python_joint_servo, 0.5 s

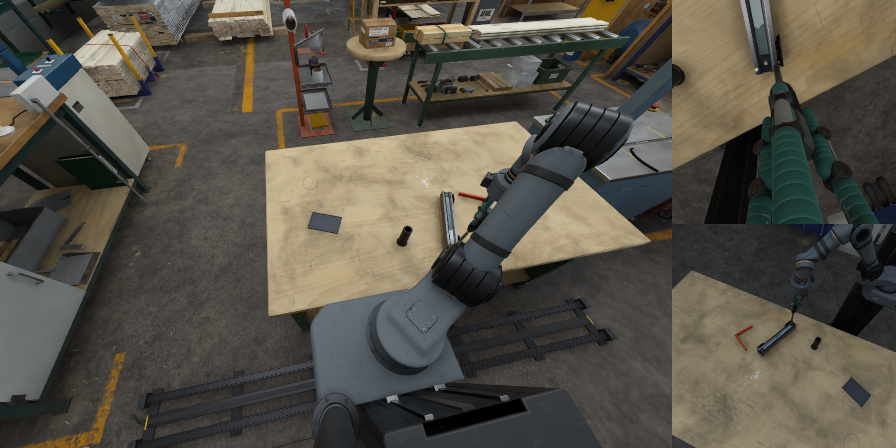R joints 62 -10 32 102 -14 52 -79, 374 -436 231, 1 -1 -100, 25 -97 1, 31. Torso joints 823. Base. Camera 10 155 885, 55 -10 -83, -18 -98 0
arm.servo_j([1.074, -0.181, 0.567, 1.774, -0.248, 0.911, -1.383])
arm.gripper.move(0.031)
torso.move(0.823)
base.move(0.000, 0.000, 0.000)

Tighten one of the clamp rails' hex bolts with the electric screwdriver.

arm.gripper.move(0.000)
